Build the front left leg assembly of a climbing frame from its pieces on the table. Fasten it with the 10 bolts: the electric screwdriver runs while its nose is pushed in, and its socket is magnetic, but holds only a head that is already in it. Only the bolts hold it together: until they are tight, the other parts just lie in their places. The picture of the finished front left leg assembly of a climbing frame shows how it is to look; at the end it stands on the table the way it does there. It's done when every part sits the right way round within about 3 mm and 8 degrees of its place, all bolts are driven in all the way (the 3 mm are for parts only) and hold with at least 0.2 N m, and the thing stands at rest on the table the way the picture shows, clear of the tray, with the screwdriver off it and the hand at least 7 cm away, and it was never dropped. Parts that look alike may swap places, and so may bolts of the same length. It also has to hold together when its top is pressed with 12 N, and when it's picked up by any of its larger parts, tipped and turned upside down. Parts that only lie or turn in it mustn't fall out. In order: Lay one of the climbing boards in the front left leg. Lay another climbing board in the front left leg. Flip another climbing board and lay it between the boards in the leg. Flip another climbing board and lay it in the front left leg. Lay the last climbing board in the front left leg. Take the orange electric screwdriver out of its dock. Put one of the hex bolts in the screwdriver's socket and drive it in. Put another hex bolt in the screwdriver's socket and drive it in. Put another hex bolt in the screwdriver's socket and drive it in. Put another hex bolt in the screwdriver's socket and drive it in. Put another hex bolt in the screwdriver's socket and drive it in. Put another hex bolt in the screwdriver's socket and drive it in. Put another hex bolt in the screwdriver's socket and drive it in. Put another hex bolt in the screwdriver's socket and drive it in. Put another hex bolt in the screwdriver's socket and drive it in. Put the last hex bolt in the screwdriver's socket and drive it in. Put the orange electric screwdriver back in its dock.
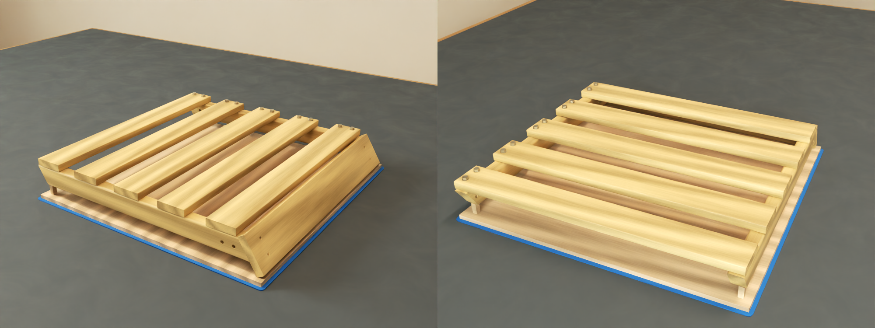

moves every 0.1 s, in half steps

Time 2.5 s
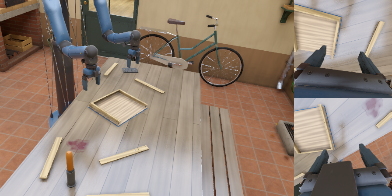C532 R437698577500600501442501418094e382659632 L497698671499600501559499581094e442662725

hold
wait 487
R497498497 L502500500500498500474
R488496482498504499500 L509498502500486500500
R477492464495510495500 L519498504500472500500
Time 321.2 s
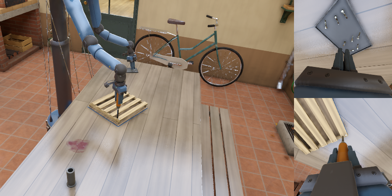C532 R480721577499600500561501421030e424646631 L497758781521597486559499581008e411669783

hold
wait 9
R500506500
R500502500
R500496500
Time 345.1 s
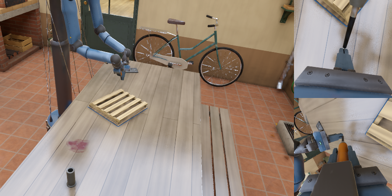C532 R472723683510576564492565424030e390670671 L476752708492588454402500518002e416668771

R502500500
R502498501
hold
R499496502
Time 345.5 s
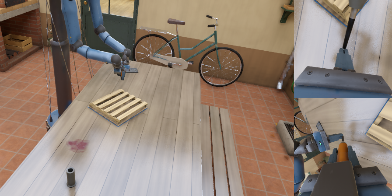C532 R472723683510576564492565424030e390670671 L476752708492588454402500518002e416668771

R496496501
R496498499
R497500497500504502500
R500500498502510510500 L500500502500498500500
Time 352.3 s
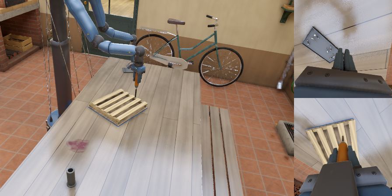C532 R507710630499600502578502437030e431652656 L494754812508598484569507572007e421667792

L465500586511552495500
R500496498500498500500 L468500573509546496500
L473500552507534496500
L482500529504520499500
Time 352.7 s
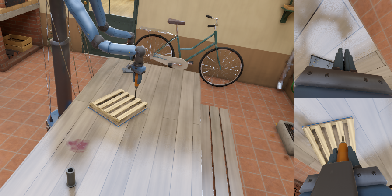C532 R507710629499600500579501439030e432652656 L487754828507599488589500545007e420666796

L493498512
L497498505502502500500
hold
hold
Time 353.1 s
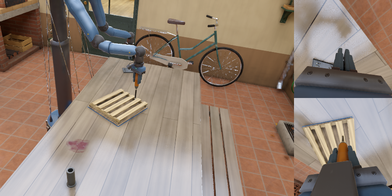C532 R507710629499600500579501439030e432652656 L486754829506599489591499542007e420666796

hold
L500500500 B500498492
B500492477
B500486460
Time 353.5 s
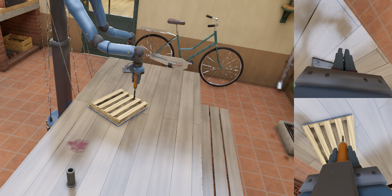C532 R505710626499600500578501438030e429652652 L488754827506599488592499540007e422666793

B500482448
B500480441
B500480442
B500483450
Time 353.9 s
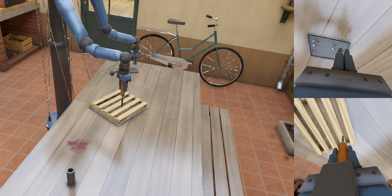C532 R485710597499600501567501426030e413652635 L500754798504599488597499525007e430666775

B499488465
R500492510 B499494483
hold
hold
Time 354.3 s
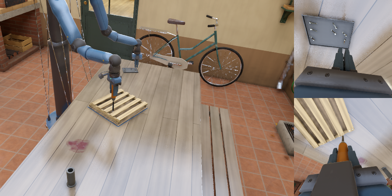C532 R471710583500600501560501420030e406652629 L503753782503599488599499517007e431666768

hold
hold
hold
hold
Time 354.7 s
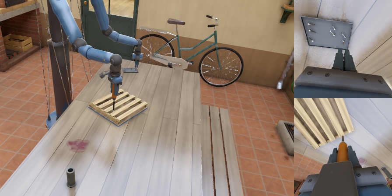C532 R472710584499600500560501420030e406652630 L504754783503599487599499517007e431666768

hold
hold
hold
hold
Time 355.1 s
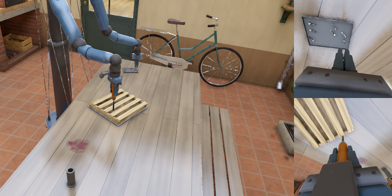C532 R471710584499600500560501420030e406652630 L504754783503599487599499517007e431666768

hold
hold
hold
hold
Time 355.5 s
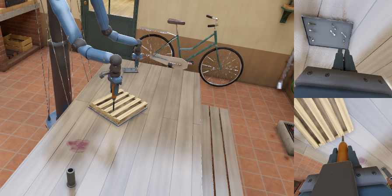C532 R471710584499600501560501420030e406652630 L504754783503599488599499517007e431666768

hold
hold
hold
hold
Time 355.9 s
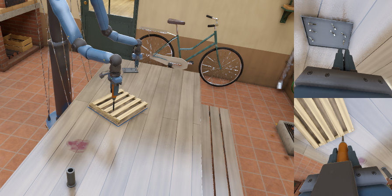C532 R471710584499600500560501420030e406652630 L504754783503599487599499517007e431666768

hold
hold
hold
hold
hold
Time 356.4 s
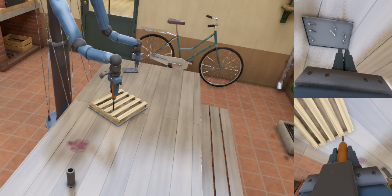C532 R471710584499600501560501420030e406652630 L504754783503599487599499517007e431666768

hold
hold
hold
hold
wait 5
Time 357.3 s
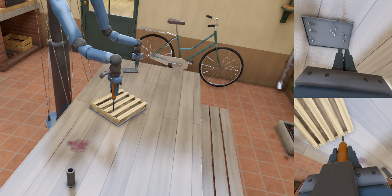C532 R471710584499600501560501420030e406652630 L504754783503599487599499517007e431666768

hold
hold
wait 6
R498500500 L500504500
R498508500 L500520500
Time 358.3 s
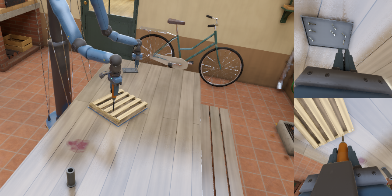C532 R471710584499600501560501420030e406652630 L504754783503599487599499517007e432666768

R500514502 L501532498
R500508502 L502522500
hold
hold
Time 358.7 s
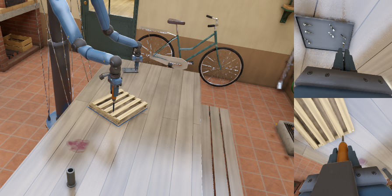C532 R472712584499600501560501420030e406652630 L504759782503599487599499517007e434665769

L498498500
hold
hold
hold
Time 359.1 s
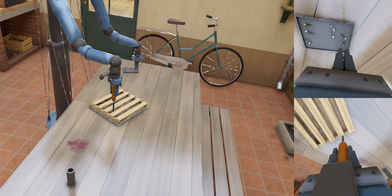C532 R471712584499600501560501420030e406652630 L504759782503599487599499517007e434666769

hold
hold
hold
hold
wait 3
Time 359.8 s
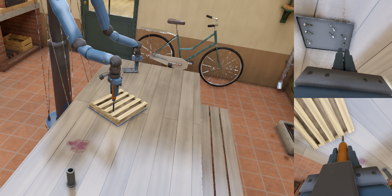C532 R471712584499600501560501420030e406652630 L504759782503599487599499517007e434666769

hold
hold
hold
hold
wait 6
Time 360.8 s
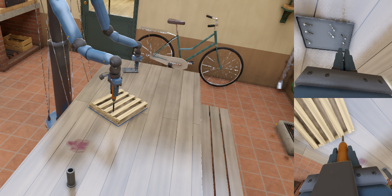C532 R471712584499600501560501420030e406652630 L504759782503599487599499517007e434666769

hold
hold
hold
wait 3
R498504499 L498508500500496500500
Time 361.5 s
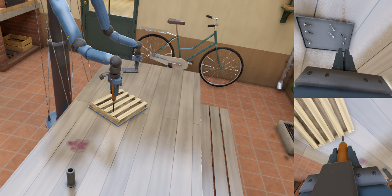C532 R471712584499600500560501420030e406652630 L504759782503599488599499517007e434666769

R498512499 L498518500500492500500
R498514499 L500524500500494500500
R498510499 L500524500
R500506500 L500520500
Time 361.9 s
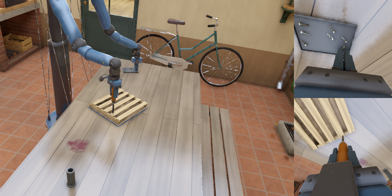C532 R471716583499600501560501420030e406652629 L504764782503599488598499520007e437665769

L500512500
R500500500 L500506500
hold
L498502500
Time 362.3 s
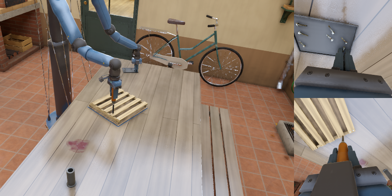C532 R471716583499600501560501420030e406652629 L504765782503599488598499520007e438664770

hold
R500500502
hold
R500500502
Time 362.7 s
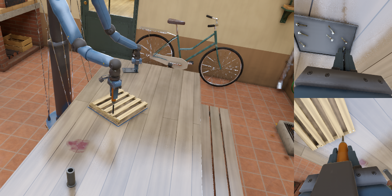C532 R471717583499600501560501420030e406652629 L504765782503599488598499520007e438664770

R500500500
R500500500
hold
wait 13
L500502500500498500493
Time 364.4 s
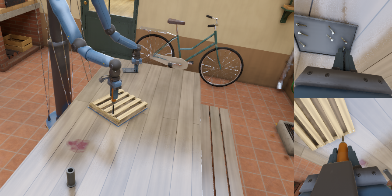C532 R471717583499600501560501420030e406652629 L504765782503599488598499520007e438664770

R499500502
R499502502
R499504502
R500504502
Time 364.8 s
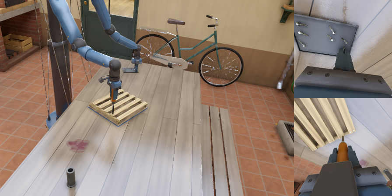C532 R471718584500600500560501420030e406652630 L504765782503599488598499521002e438664770

hold
R500500500
hold
hold
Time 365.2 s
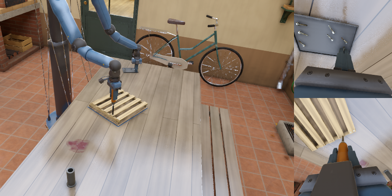C532 R471719584499600501560501420030e406652629 L504765782503599488598499521002e438664770

R500498500
R500500502
R500502502
R500504502
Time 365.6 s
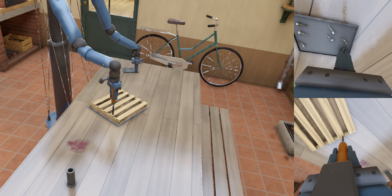C532 R471719584500600500560501420030e406652629 L504765782504599488598499521002e438664770

R500506500
R500510500
R500512500
R500512500
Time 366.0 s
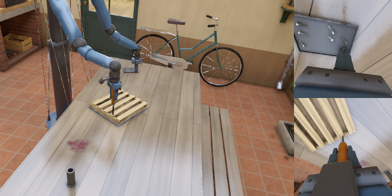C532 R471720584499600501560501420030e406651629 L504765782504599488598499521002e438664770

hold
hold
hold
hold
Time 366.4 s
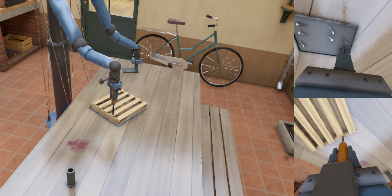C532 R471720584499600501560501420030e407651629 L504765782504599488598499521002e438664770

hold
hold
hold
hold
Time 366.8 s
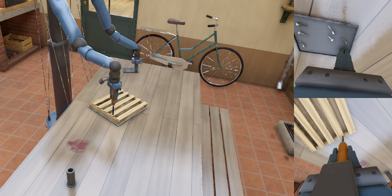C532 R471720584499600501561501420030e407651629 L504765782504599488598499521002e438664770

hold
hold
hold
hold
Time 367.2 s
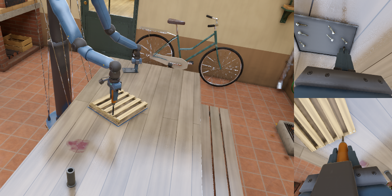C532 R471720584499600501561501420030e407651629 L504765782504599488598499521002e438664770

L500490500
R500510500 L500470500
L501454496498498500500
R498510500 L499452486497490503500
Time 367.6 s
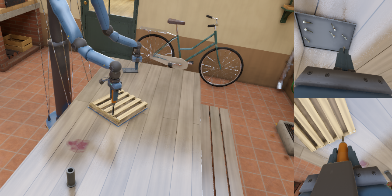C532 R471720584499600500560501420030e407651629 L504758782504599487597499523002e434666769

R498512500 L499462471495478505500
R500514500 L502482454492462508500
L500496440488452511500
R500512500 L498502433489446513500
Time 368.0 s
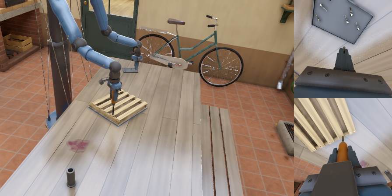C532 R471721584499600501560501420030e407651629 L504755771502598481586508551002e431667766

L495502429487444515500
L494502432488444517500
L492500432488444519500
L490500432491444521500
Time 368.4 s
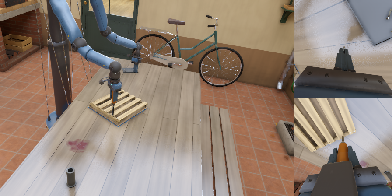C532 R471721583499600501560501420030e407651629 L503755757499596473555523580002e430667763

L488500433491446523500
L484502434491446523500
L483500436491446525500
L481498437492446527500
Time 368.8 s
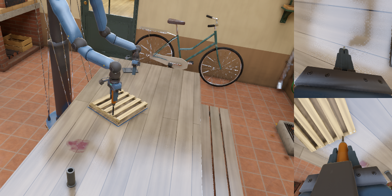C532 R471721583499600501560501420030e407651629 L499755743494594466513535593002e429667761

L481498437492448529500
L479498439495448530500
L477496440495448530500
L474496441497448531500
